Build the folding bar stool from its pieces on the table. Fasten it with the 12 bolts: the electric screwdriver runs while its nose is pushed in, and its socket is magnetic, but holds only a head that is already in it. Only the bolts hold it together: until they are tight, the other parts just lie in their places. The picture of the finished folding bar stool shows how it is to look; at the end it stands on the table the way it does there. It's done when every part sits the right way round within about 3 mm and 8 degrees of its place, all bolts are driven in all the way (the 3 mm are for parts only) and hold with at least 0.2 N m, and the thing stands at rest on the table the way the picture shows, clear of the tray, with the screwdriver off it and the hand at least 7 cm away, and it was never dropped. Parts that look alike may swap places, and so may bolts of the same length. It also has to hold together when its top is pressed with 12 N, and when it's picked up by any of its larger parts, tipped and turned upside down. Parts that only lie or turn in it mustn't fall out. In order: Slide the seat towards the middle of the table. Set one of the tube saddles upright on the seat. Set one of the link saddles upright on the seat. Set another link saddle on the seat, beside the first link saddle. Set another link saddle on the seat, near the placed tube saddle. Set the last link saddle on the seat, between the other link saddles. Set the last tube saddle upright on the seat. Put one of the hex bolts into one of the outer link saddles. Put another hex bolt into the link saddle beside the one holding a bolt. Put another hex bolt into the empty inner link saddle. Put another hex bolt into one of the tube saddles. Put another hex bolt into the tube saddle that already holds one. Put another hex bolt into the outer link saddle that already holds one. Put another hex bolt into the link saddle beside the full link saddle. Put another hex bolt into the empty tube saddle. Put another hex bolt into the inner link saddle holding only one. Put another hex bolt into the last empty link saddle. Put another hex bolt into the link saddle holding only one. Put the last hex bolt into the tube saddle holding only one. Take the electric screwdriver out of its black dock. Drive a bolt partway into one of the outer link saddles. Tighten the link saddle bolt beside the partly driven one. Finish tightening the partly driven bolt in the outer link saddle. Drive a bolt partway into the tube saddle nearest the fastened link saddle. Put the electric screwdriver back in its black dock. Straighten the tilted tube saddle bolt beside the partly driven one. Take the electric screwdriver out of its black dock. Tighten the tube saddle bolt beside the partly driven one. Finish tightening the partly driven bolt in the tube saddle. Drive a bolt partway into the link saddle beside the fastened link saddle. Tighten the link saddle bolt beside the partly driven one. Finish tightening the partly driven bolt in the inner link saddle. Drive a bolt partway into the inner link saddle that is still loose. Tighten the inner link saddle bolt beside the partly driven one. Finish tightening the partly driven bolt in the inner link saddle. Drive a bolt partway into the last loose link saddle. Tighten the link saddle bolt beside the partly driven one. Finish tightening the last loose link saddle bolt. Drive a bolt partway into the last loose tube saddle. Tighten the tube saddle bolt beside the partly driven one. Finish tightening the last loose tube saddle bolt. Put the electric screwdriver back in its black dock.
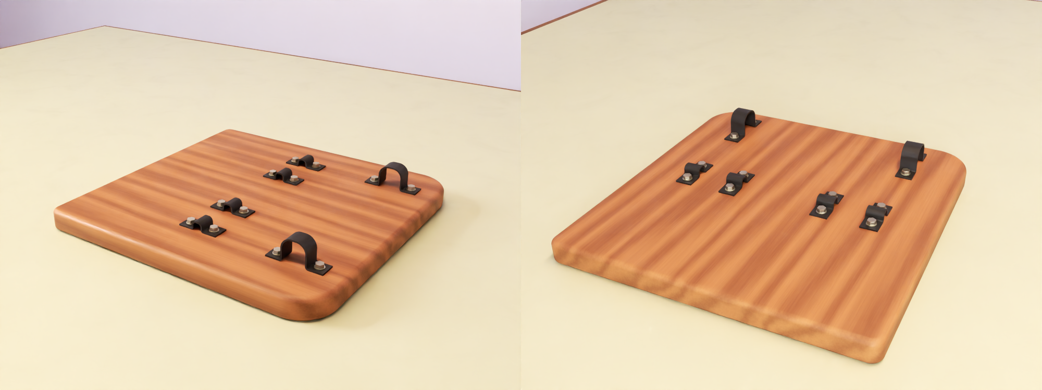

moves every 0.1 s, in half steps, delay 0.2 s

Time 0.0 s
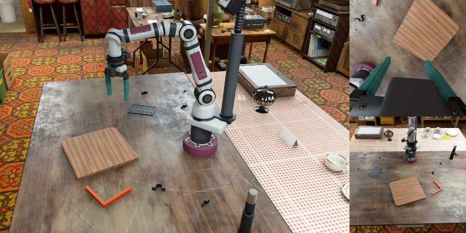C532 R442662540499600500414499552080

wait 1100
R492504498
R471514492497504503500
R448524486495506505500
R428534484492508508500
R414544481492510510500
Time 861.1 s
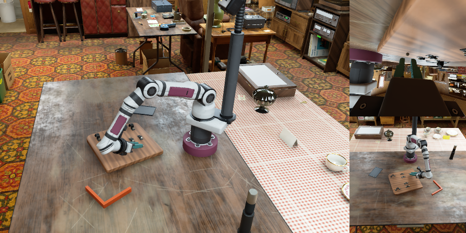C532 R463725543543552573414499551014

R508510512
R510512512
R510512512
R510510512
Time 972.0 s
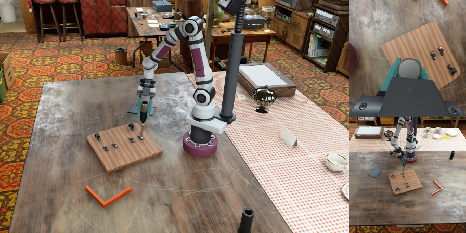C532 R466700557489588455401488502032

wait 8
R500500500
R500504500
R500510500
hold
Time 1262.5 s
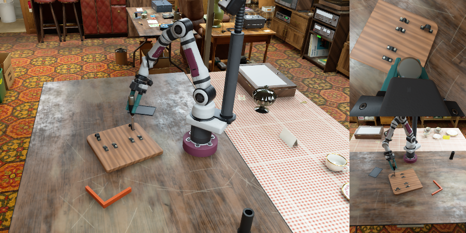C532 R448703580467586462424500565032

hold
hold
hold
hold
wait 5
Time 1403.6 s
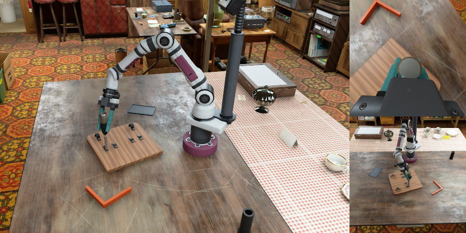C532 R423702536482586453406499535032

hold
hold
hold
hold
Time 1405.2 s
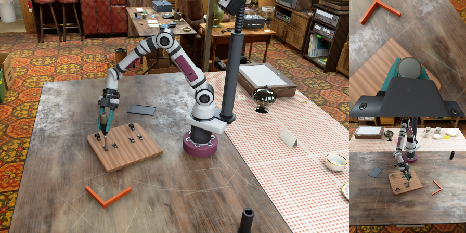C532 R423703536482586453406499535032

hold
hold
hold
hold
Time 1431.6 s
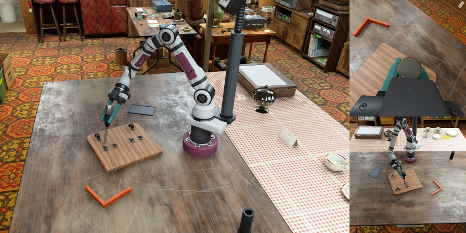C532 R424700549461569439415498552032

R500498500
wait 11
R500500500
R500504498
R499510496
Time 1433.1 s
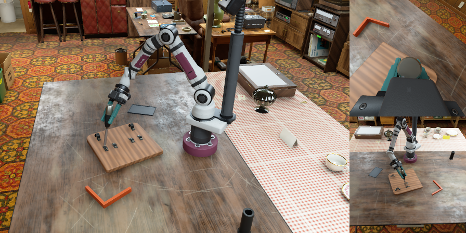C532 R424700549461569439415498552032

hold
hold
hold
hold
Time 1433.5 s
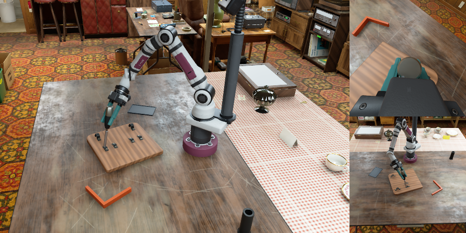C532 R424702549461569439415498552032

hold
hold
hold
R498498498502500500500
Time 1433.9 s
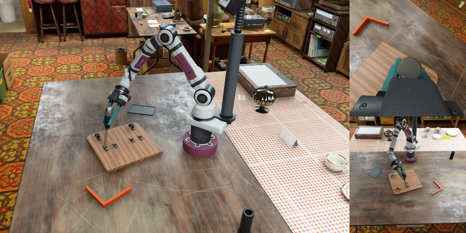C532 R424702549461569439415498552032

R493498492507500495500
R490496488512500490500
R489496485515500489500
R489498483514500491500
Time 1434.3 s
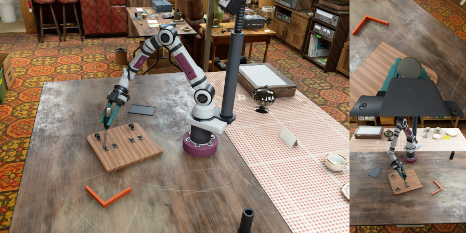C532 R423701548463572441415499552032

R487498483516500491500
R487498483517500489500
R487498483515500489500
R488498487512500492500
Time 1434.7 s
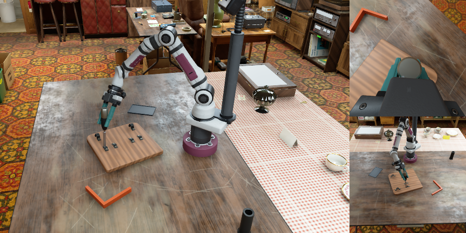C532 R421701544469581451415499552032

R493498492
hold
R500500500500500500500
hold
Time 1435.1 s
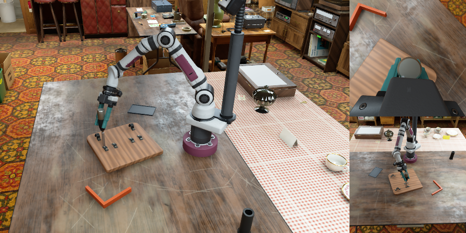C532 R419701542473586457415499552032

hold
hold
hold
hold
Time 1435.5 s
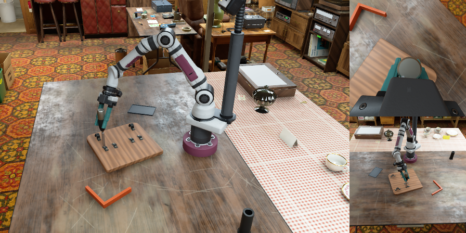C532 R419701542473586457414500552032

hold
R502498500
R504498499500500498500
R504500499
hold
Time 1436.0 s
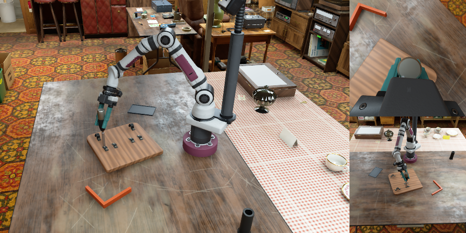C532 R419701542473586457415500552032

hold
hold
hold
hold
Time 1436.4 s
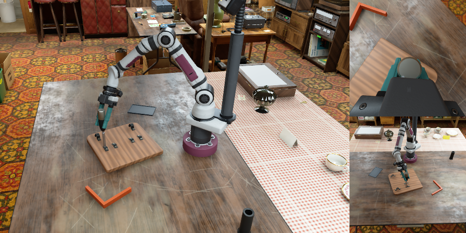C532 R420701542474586457415500552032

hold
hold
hold
R498500498
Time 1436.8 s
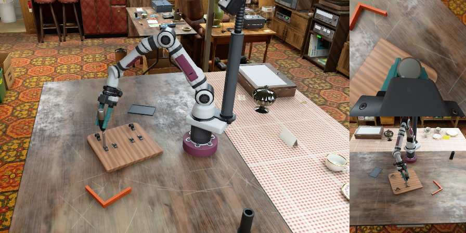C532 R420701542474586457414500552032

hold
hold
hold
hold
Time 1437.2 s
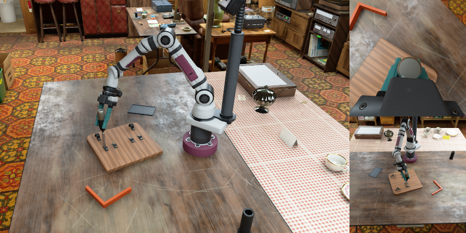C532 R419702542474587457414500552032

hold
hold
hold
R500502500
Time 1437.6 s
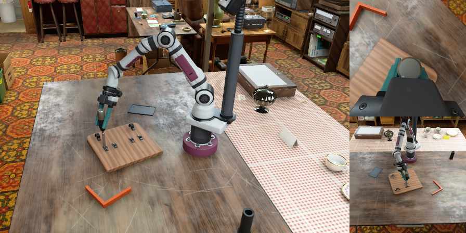C532 R419701542474587457414500552032

R500508500
R500512500
hold
hold
hold
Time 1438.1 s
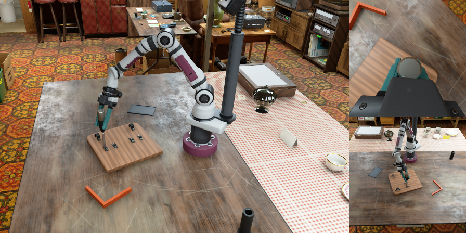C532 R419703542474586457415500552032

hold
hold
hold
hold
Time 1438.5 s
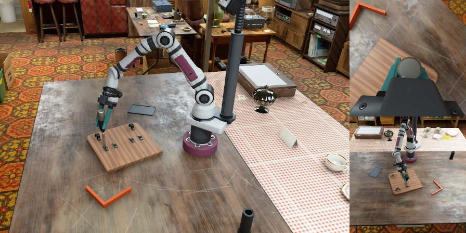C532 R419703542474586457415500552032

hold
hold
hold
hold
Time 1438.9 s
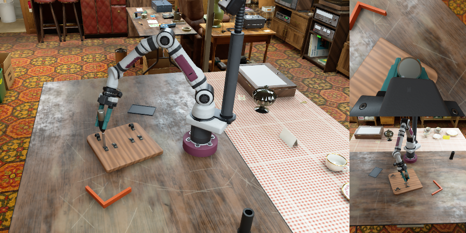C532 R419703542474586457415500552032

hold
hold
hold
hold
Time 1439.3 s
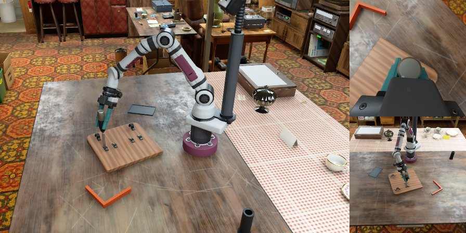C532 R419703542474586457415500552032

hold
hold
hold
R502506498
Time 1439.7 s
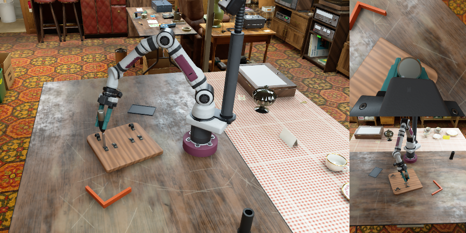C532 R419703542474586457415500552032

hold
R500506498
hold
R500506500
R500506500
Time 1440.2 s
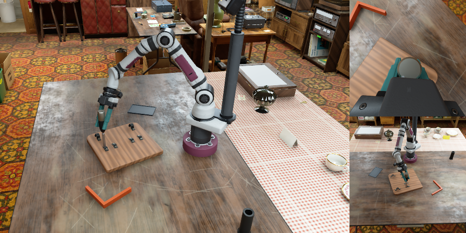C532 R419703542474586457415500552032

R500508498
hold
hold
hold
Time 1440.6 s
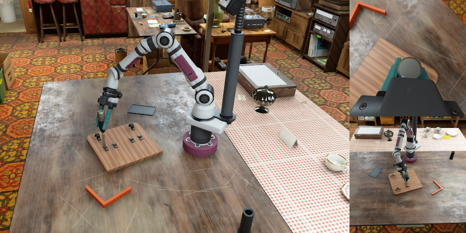C532 R419703542474586457415500552032

hold
R500508500
hold
hold
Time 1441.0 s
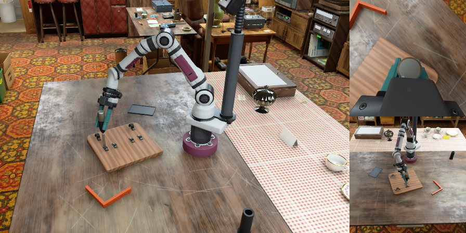C532 R419703542474586457414500552032

hold
hold
R502508498
hold
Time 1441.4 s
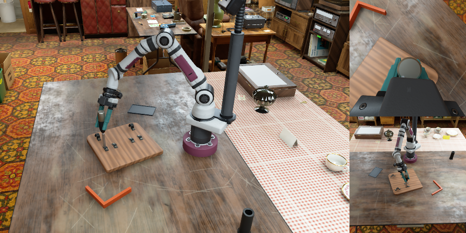C532 R419704542474586457414500552032

hold
hold
hold
hold
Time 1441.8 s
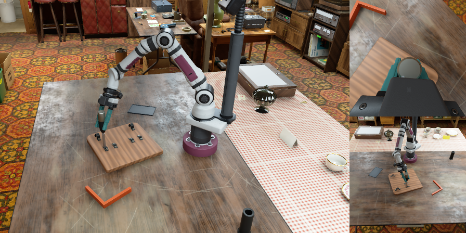C532 R419704542473586457414499552032

hold
hold
hold
hold
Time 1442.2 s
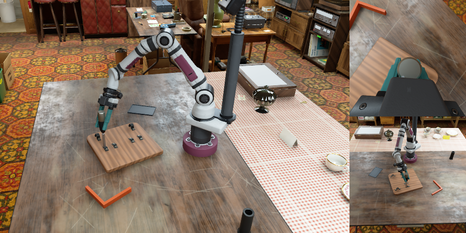C532 R419704542473586457414499552032

hold
hold
hold
hold
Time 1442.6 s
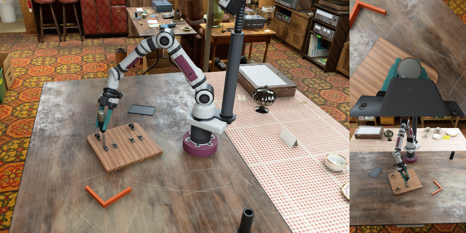C532 R419704542473586457414499552032

hold
hold
hold
hold
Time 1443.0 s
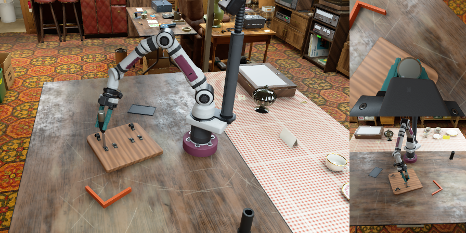C532 R419704542473586457414499552032

hold
hold
hold
hold
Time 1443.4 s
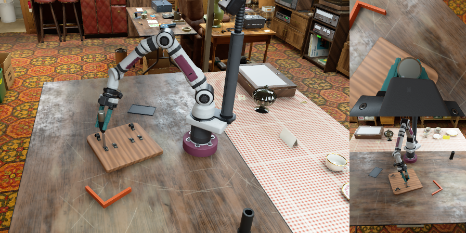C532 R419704542473586457414499552032

hold
hold
hold
hold
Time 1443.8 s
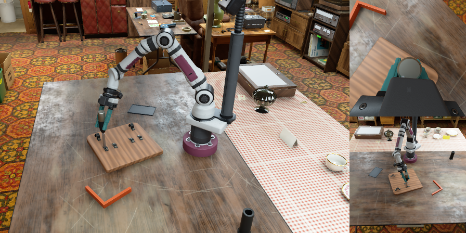C532 R419704542473586457414499552032

hold
hold
hold
hold
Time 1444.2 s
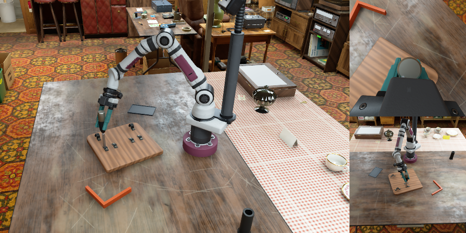C532 R419704542473586457414499552032

hold
hold
hold
hold
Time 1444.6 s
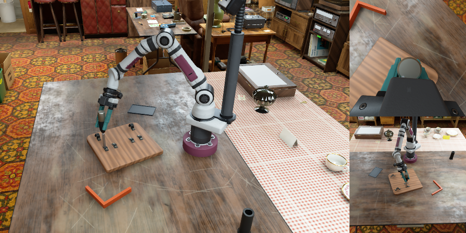C532 R419704542473586457414499552032

hold
hold
hold
R500502500
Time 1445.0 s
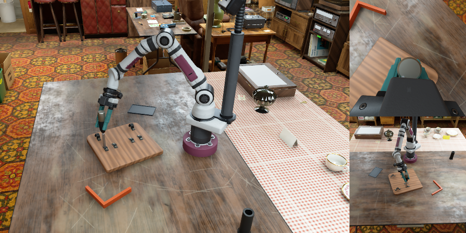C532 R419704542473586457414499552032

R500492500
R503478495
R509464486
R513456476
